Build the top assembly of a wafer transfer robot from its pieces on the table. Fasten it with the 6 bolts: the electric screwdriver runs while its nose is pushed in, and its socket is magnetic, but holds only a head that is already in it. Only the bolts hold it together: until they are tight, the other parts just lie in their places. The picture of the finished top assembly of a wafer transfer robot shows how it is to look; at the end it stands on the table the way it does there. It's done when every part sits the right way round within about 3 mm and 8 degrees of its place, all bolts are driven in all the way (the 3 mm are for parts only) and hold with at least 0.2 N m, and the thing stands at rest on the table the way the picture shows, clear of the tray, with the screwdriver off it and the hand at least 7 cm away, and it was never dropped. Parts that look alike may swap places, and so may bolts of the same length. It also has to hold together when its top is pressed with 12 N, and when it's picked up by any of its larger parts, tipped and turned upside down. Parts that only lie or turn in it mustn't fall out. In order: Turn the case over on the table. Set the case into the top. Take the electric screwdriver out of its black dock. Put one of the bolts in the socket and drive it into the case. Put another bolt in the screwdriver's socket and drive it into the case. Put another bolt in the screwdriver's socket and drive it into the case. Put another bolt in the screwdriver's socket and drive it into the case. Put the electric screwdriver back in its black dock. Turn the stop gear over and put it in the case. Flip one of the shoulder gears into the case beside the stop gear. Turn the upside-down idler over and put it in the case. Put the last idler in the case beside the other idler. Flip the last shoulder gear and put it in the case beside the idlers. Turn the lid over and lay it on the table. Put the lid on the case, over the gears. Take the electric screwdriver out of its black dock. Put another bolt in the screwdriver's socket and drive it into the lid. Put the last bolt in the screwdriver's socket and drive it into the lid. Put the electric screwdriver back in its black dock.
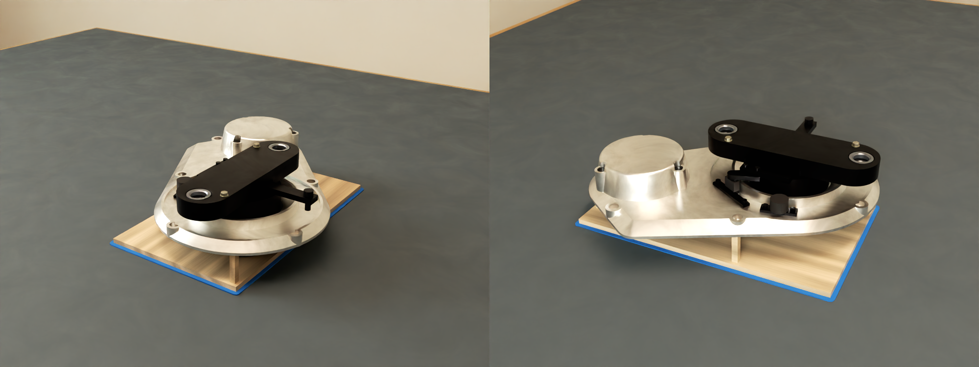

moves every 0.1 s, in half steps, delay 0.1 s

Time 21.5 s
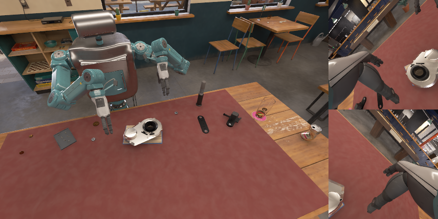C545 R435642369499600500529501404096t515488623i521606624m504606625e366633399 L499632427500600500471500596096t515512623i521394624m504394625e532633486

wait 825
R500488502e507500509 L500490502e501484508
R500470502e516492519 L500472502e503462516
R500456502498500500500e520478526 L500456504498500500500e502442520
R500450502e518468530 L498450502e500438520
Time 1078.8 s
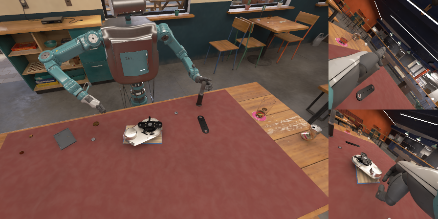C545 R406672416532595502574476437005t518532607i518561608m506544574e321618477 L565659463461495408408498539000t564404579i523420605m505416611e539652584

L530504547
L536504549
L534502547
L532502545e514462521
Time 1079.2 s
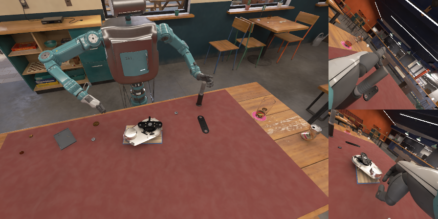C545 R406672416532595502574476437005t518532607i518561608m506544574e321618477 L570659473461495408408498539000t564404579i523420605m505416611e543643591

L525502534
L515500517
hold
L500500498
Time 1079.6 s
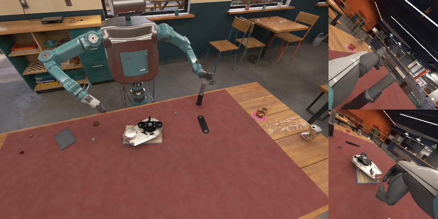C545 R406672416532595502574476437005t518532607i518561608m506544574e321618477 L576660480461495408408498539000t564404579i523420605m505416611e545637594

hold
hold
hold
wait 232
L502488502
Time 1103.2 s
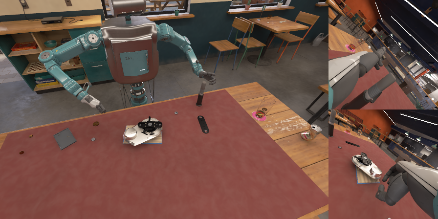C545 R406672416532595502574476437005t518532607i518561608m506544574e321618477 L576660480461495408408498539000t564404579i523420605m505416611e545637594

L504470504
L504450504502500500500
L500432504502500498500
L491426485506500497500
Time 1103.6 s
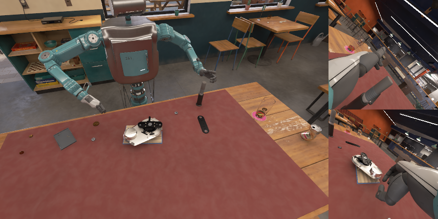C545 R406672416532595502574476437005t518532607i518561608m506544574e321618477 L576654481461495408408498539000t564404579i523420605m505416611e546634596

L480432456513500493500
L472448431519500492500
L467466419523500490500
L463476413525500490500
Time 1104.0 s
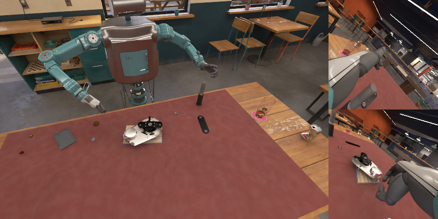C545 R406672416532595502574476437005t518532607i518561608m506544574e321618477 L573640473461505408408498539000t564404579i523420605m505416611e546637594

L463476411525500490500e528548406
L465478411523500490500
L467480413523500490500
L470480423521498490500
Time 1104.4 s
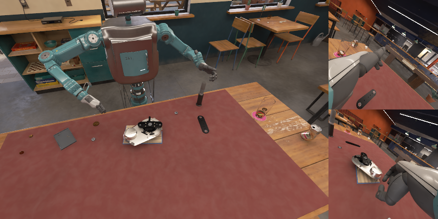C545 R406672416532595502574476437005t518532607i518561608m506544574e321618477 L565636454462523411408498539000t564404579i523420605m505416611e551647575

L477480436519498492500
L486484457512500495500e529482442
L494492481
hold
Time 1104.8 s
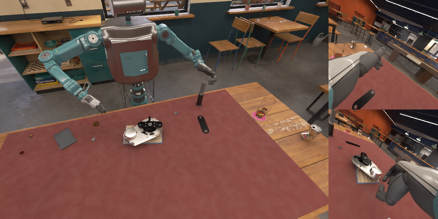C545 R406672416532595502574476437005t518532607i518561608m506544574e321618477 L560633440464537414408498538000t564404579i523420605m505416611e558646557

L500500502500500500500
hold
hold
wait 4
B501498500
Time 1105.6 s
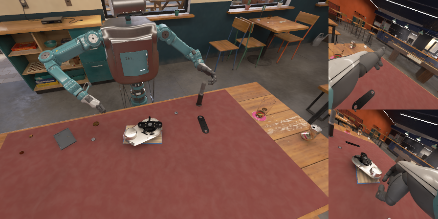C545 R406672416532595502574476437005t518532607i518561608m506544574e321618477 L560633440464537415408498538000t564404579i523420605m505416611e559645557

B504491500
B509479500
B515466500
B520456499
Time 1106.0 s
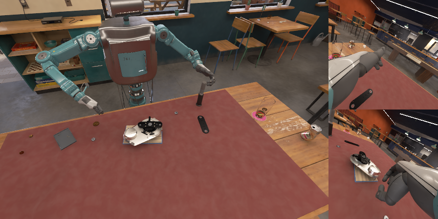C545 R402672412532595501574476437005t518532607i518561608m506544574e317618474 L555633436464537415408498538000t564404579i523420605m505416611e555645554

B522449499
B523447500
B523448500
B522452500
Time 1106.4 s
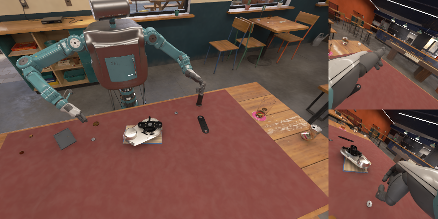C545 R382672395532595502574476437005t518532607i518561608m506544574e299618458 L536632420464537415408498538000t564404579i523420605m505416611e537645538

B518460499
B513470499
B507483500
hold
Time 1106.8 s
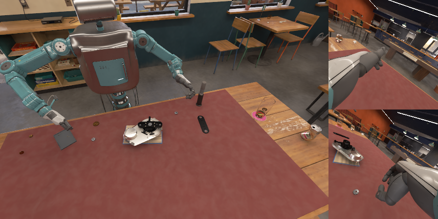C545 R368673383533595502574476437005t518532607i518561608m506544574e284618446 L522632407464538415408498539000t564404579i523420605m505416611e522645525

hold
hold
hold
hold
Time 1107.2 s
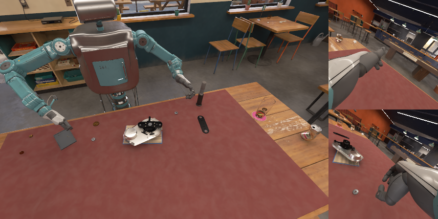C545 R369672384532595501574476437005t518532607i518561608m506544574e283618445 L522633408464537415408498539000t564404579i523420605m505416611e521645524

hold
hold
hold
hold
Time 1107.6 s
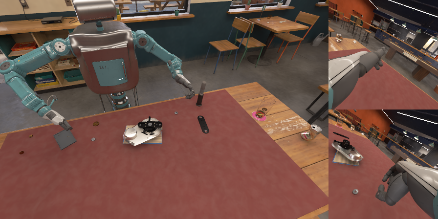C545 R369672384532595501574476437005t518532607i518561608m506544574e283618445 L522633408464537415408498539000t564404579i523420605m505416611e521645524

hold
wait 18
R502502504t500497500i500503500
R504510518500496502500t499496500i499504500
R511520535497492506500t500497500i500503500
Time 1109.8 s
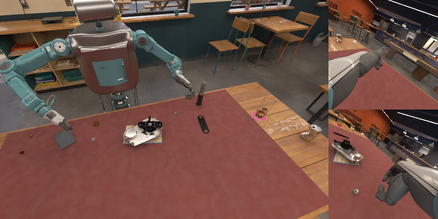C545 R369673384532595502574476437007t518531607i518563608m506544574e283618445 L522633407464537415408498539000t564404579i523420605m505416611e521645524

R518528554497484512500t499493500i499506500
R522536570497478516500t500497500i500503500
R527544581494474518500t499492500i499507500
R529550585494472520500t500498500i500502500
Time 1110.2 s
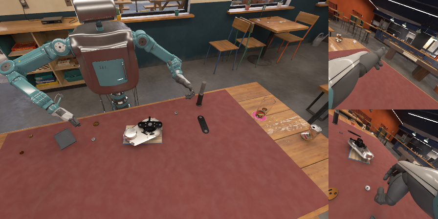C545 R372679397523597502583482448015t517526607i517568608m506544574e283618446 L522633407464537415408498539000t564404579i523420605m505416611e521645524

R529552585494472520500t499493501i499507500
R529552583494472520500t500498500i500502500
R526552574494474518500t499493501i499507500
R519548562497478516500t499494502i499506502
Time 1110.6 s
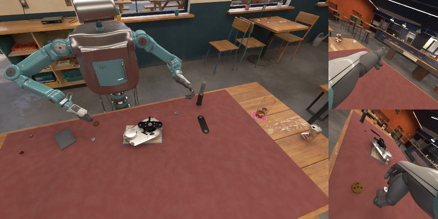C545 R378691414509600501594492467024t517520607i517574608m506544574e285625446 L522633407464537415408498539000t564404579i523420605m505416611e521645524

R512540543497484512500
R508530529499490506500t499497501
R505516514500494502500
hold
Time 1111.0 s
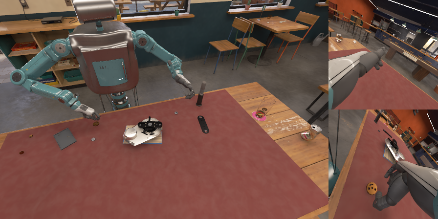C545 R380698423502600500597498477032t516514609i516579610m506544574e288632446 L522633407464537415408498539000t564404579i523420605m505416611e521645524

R500500500
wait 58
R500506500
R502520500
R502538500
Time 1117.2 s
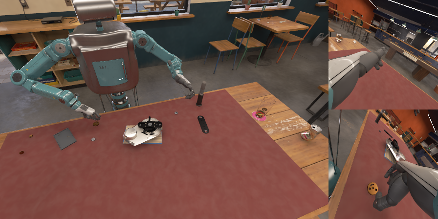C545 R380699423502600500597498477032t515514609i516579610m506544574e289633447 L522633407464537415408498539000t564404579i523420605m505416611e521645524

R502550498
R500554498
R502544498
R502530500500500502500
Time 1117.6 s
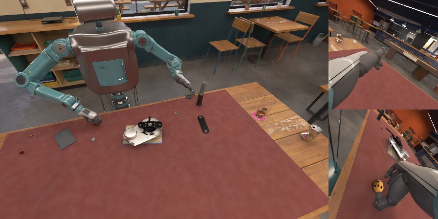C545 R380708423502600500597498477033t515514609i516579610m506544574e291637447 L522633407464537415408498539000t564404579i523420605m505416611e521645524

hold
hold
R498504500
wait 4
Ri499501500
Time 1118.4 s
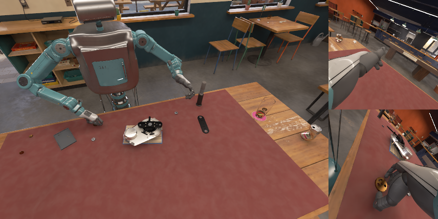C545 R381712423501600500597499477032t515514608i515580609m506544574e292639448 L522633408464537415408498539000t564404579i523420605m505416611e521645524

Rt500499501
hold
R500502500
hold
R500500500
Rt500501500i500499500
Rt500504499i500496499m500500499
Rt501506499i501493499m500500497
Rt501506499i501494499
Rt500503499i500497499m500500497
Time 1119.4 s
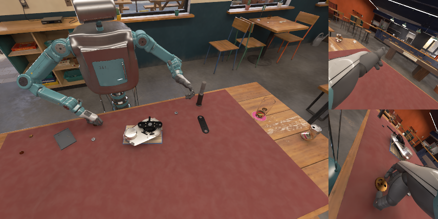C545 R381712423501600500597499477028t515517608i516577609m506544573e292639448 L522633407464537415408498539000t564404579i523420605m505416611e521645524

Rt500499499i500501499m500500502
R500500500i500501499
Rt501500499
R500502500t501504499i501495500
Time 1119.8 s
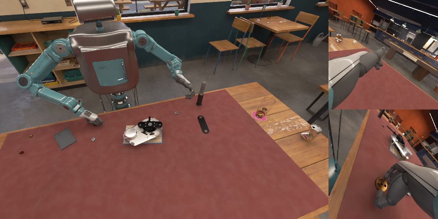C545 R381712423501600500597499477026t516518607i516575608m506544574e292639448 L522633407464537415408498539000t564404579i523420605m505416611e521645524

Rt501505499
Rt500501500i500495500
Ri500499500
Rt500502499i500497498m500500499
Rt500503499m500500497
Rt501504499i501496499
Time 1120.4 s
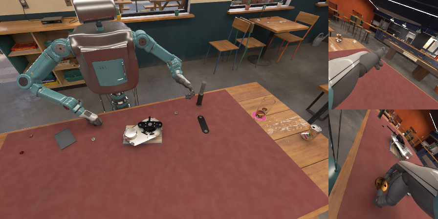C545 R381712423501600500597499477022t516520607i517571607m506544574e292639448 L522633408464537415408498539000t564404579i523420605m505416611e521645524

R500502500t500504499m500500497
Rt501505499i501495499m500500497
Ri501494499m500500497
Rt500506498m500500497
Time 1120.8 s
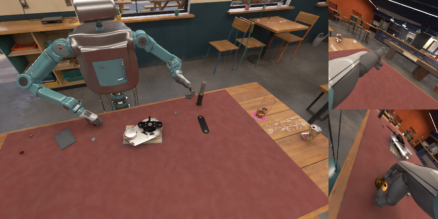C545 R381712422501600500597499477022t517521607i517571607m506544569e292639448 L522633408464537415408498539000t564404579i523420605m505416611e521645524

R500500500m500500497
Rm500500497
Rm500500497
Ri501493498m500500497
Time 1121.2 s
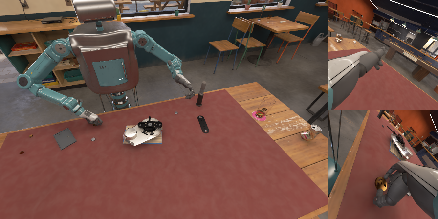C545 R381712422501600500597499477022t517521607i517572608m506544566e292639448 L522633407464537415408498539000t564404579i523420605m505416611e521645524

Rm500501498
Rm500501498
Re501508510
hold
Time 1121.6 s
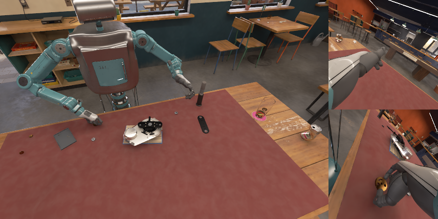C545 R381712422501600500597499477023t517521607i517572608m506545563e292639448 L522633408464537415408498539000t564404579i523420605m505416611e521645524

hold
hold
hold
R500498502
R500494502
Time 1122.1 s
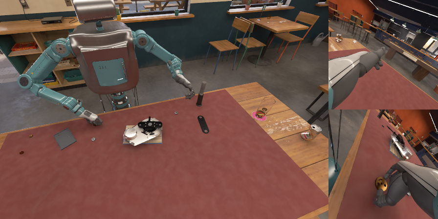C545 R381712423501600500597499477023t517521607i517572608m506545563e292640449 L522633407464537415408498539000t564404579i523420605m505416611e521645524

R500488500
R500482498
R500478498
R500474500
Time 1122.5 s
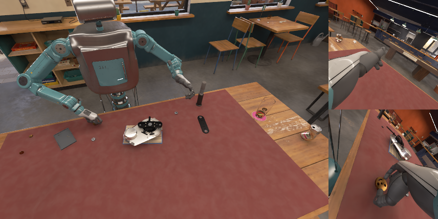C545 R381709423501600500597499477022t517521607i517572608m506545563e292639449 L522633407464537415408498539000t564404579i523420605m505416611e521645524

R500480500
R500490500
hold
hold
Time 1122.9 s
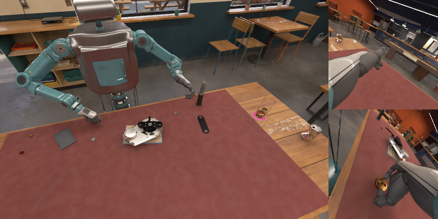C545 R381706423501600500597499477022t517521607i517572608m506545563e291638448 L522633407464537415408498539000t564404579i523420605m505416611e521645524

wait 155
Lt504505504i499499504m500501500
Lt513528518i498493513m500509497
Lt503559536i495483518m500528487
Lt472584541i494478514m501536471
Lt443583527i494487507m501529473
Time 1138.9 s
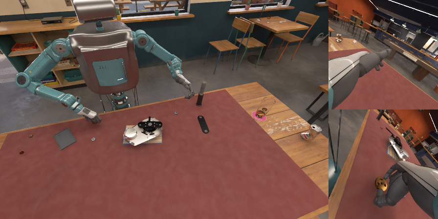C545 R381706423501600500597499477022t517521607i517572608m506545563e291638448 L522633407464537415408498539000t575428596i521411618m505427607e521645524

Lt451553511m501515476
Lt468527499i498499500m501505489
Lt489511497m501502494
Lt494506498
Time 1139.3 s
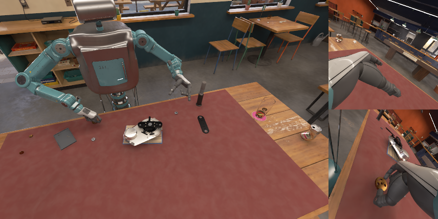C545 R381706423501600500597499477022t517521607i517572608m506545563e291638448 L522633407464537415408498539065t521506625i515397625m506456576e521645524

Li500498499m500500499
hold
hold
hold
